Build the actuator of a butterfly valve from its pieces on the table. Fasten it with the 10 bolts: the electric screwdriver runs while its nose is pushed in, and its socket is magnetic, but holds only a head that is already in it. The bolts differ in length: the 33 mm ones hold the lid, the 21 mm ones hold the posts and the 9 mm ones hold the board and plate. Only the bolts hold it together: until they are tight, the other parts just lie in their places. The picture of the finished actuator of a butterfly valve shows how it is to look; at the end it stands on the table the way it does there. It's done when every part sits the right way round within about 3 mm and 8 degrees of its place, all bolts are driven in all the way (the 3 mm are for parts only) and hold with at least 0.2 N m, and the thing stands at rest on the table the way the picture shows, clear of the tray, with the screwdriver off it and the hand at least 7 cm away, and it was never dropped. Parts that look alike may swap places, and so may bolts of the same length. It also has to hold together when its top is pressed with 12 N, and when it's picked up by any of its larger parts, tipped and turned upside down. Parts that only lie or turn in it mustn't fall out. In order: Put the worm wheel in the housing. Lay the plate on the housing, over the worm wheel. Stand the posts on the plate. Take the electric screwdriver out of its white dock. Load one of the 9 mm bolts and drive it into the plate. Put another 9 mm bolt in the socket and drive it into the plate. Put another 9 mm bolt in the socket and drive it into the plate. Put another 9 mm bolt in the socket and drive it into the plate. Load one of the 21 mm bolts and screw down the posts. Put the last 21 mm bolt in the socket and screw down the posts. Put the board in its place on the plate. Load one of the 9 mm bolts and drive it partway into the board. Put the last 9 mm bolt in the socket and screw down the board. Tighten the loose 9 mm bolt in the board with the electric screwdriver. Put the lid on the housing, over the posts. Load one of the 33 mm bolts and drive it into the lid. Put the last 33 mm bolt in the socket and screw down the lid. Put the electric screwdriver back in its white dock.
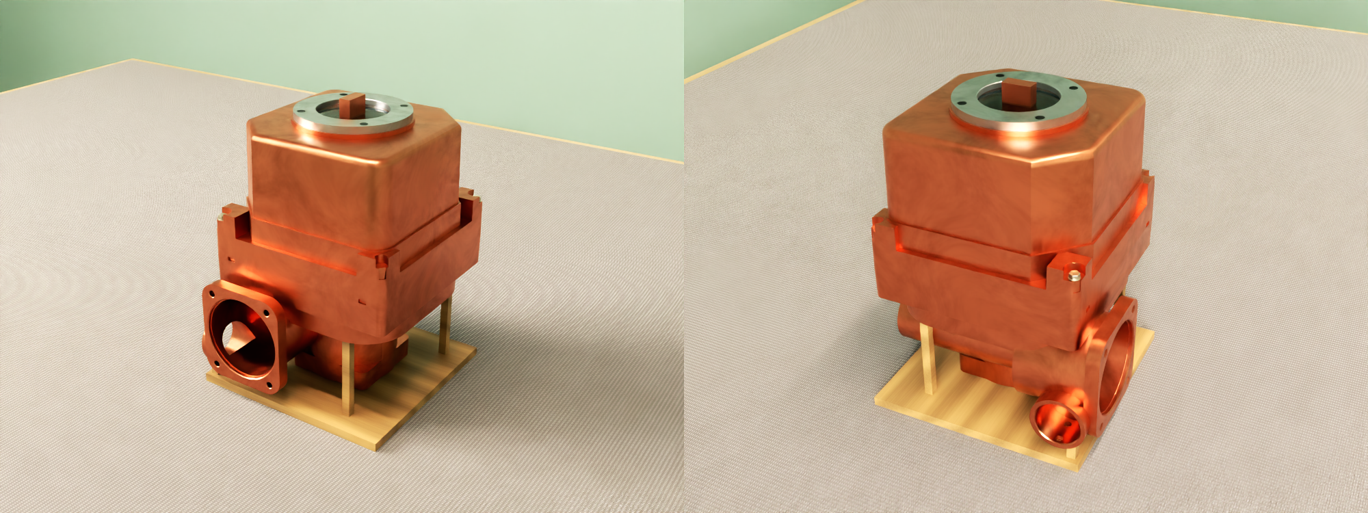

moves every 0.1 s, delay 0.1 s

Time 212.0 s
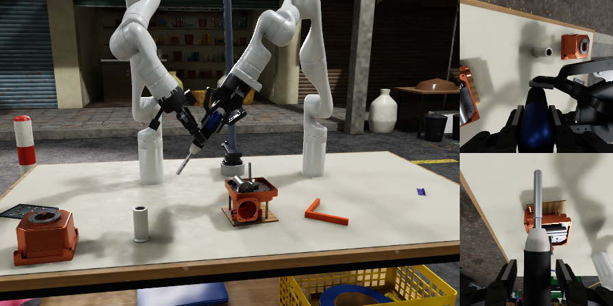C515 R477570525554583511483498599050e430464587 L485559528445583490418444486032e559472604

R495494500
R489486498
R482479497
R475479499499499501494
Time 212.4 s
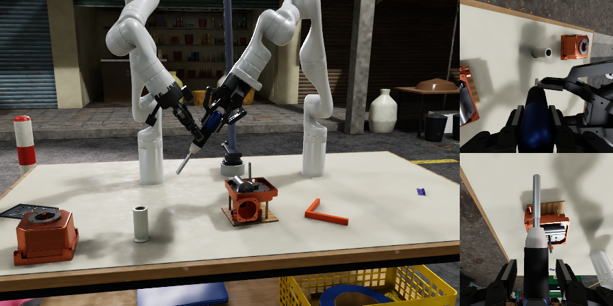C515 R473564524554583511483498599050e428464590 L485559528445583490419444486032e559472604

R464493502499498503500
R455509504498497505487
R451521505498496506500
R451525505497496506480
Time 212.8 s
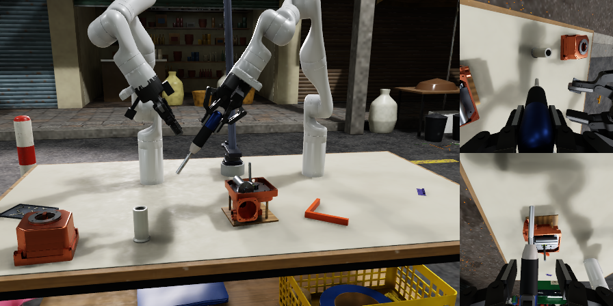C515 R458564525549586510480500598050e426463591 L485559528445583490419444486032e559472604

R449528505497497506500
R449527504497497507481
R449527504497496507500
R450527505497496507493
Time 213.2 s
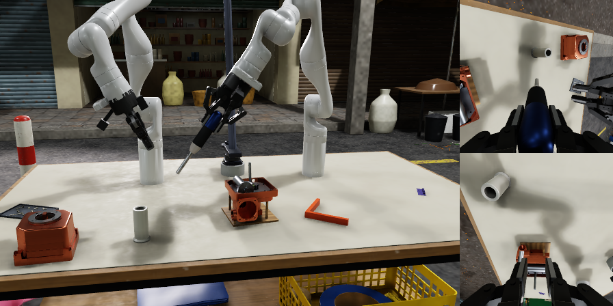C515 R434577527540591508474503596024e421464588 L485559528444583490419444486032e559472604

R449526506498496507500
R448524506498496507495
R447524505497496507500
R447523505497497508497
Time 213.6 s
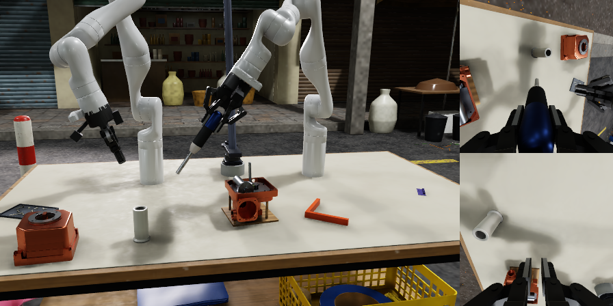C515 R415586530532594507468503595012e417465584 L485559528445583490419444486032e559472604

R450525505498497508500
R451526506498496507500
R451526507498496507500
R450526507497496507500
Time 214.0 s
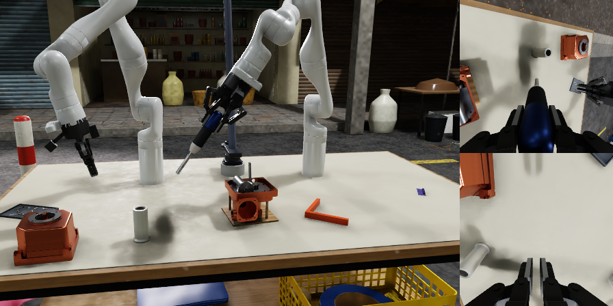C515 R391598533521598506462503593009e410469577 L485559528445583490419444486032e559472604

R451526506497496507500
R450526506498496508500
R451525505498496508500
R450525505498496507500
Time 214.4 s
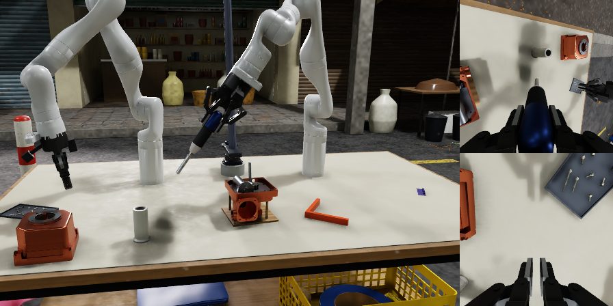C515 R370609535511599504456502590009e401474571 L485559528445583490419444486032e559472604

R450525505498496507500
R452525505498496507500
R455524506498496507500
R460521505499497506500
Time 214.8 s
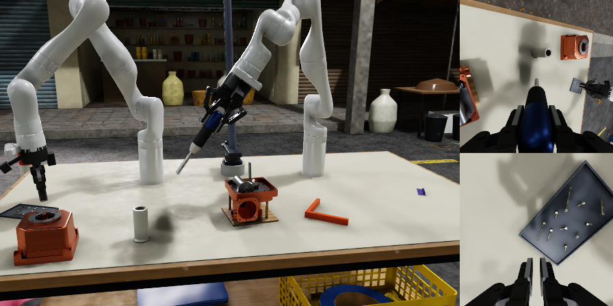C515 R349620538502600502451499587009e390481566 L485559528444583490419444486032e559472604

R471515503499498505500
R483509501
hold
R499501500
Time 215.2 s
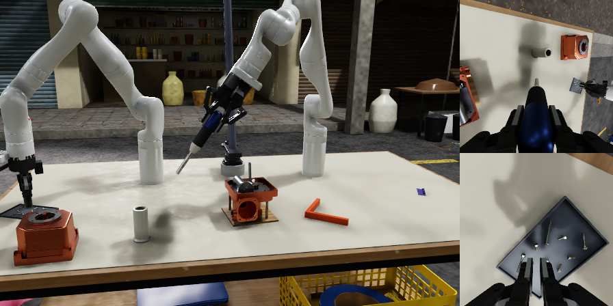C515 R341625539498600501449498586009e385484565 L485559528445583490419444486032e559472604

hold
hold
hold
hold
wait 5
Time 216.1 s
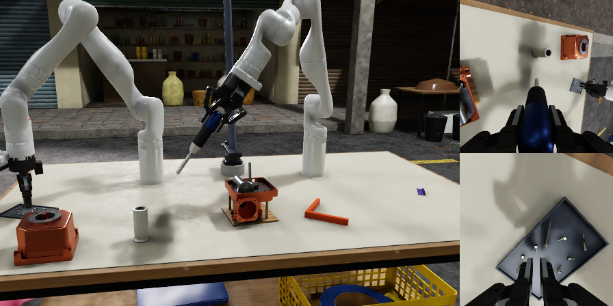C515 R341625539497600501449498586009e385484565 L485559528445583490419444486032e559472604

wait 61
R499500500500499501500
R499502499500498501500
R499505499500497500500
R499510499500497500500
R498512499500497500500
